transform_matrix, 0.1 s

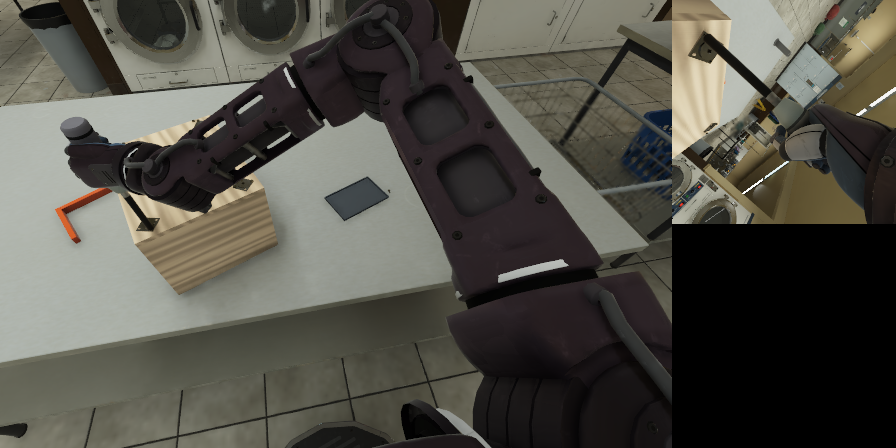R 612 103 338, 100 0 -10, -1 99 -13, 0, tips 30 53 86, 16 30 59, 5 29 59, -7 25 55, -18 25 53. Base. Head -26 51. Camera 120 -34 636, 56 -27 -78, -44 -90 0
matrix: -0.095 -0.009 0.995 0.612 -0.134 0.991 -0.004 0.103 -0.986 -0.134 -0.096 0.338; gripper: 0.000; thumb: 0.030 0.053 0.086; index: 0.016 0.030 0.059; middle: 0.005 0.029 0.059; ring: -0.007 0.025 0.055; little: -0.018 0.025 0.053
base: 0.000 0.000 0.000
head: -0.450 0.897

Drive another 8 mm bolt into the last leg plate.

matrix: -0.097 -0.010 0.995 0.611 -0.133 0.991 -0.003 0.104 -0.986 -0.133 -0.097 0.337; thumb: 0.028 0.056 0.085; index: 0.017 0.039 0.046; middle: 0.004 0.038 0.050; ring: -0.008 0.035 0.046; little: -0.019 0.033 0.040
head: -0.448 0.897
